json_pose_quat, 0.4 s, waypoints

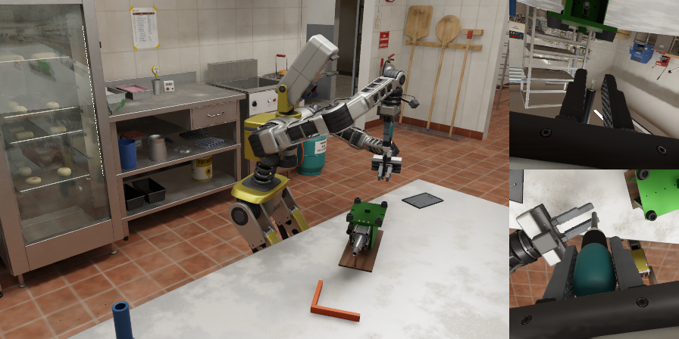R 428 30 335, 0 0 -100, -1 -100 0, 35. L 425 38 172, 16 -96 -22, 99 17 0, 18. Base. Camera 799 -1554 798, -47 81 -35, 86 51 -1
{"right": {"position": [0.428, 0.030, 0.335], "rotation": [0.002, 1.000, -0.004, 0.001], "gripper": 0.035}, "left": {"position": [0.425, 0.038, 0.172], "rotation": [0.476, 0.505, 0.597, -0.403], "gripper": 0.018}, "base": [0.000, 0.000, 0.000]}

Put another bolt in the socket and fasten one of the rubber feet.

{"right": {"position": [0.428, 0.029, 0.336], "rotation": [0.001, 1.000, -0.005, 0.001], "gripper": 0.025}, "left": {"position": [0.423, 0.043, 0.173], "rotation": [0.475, 0.505, 0.597, -0.403]}}
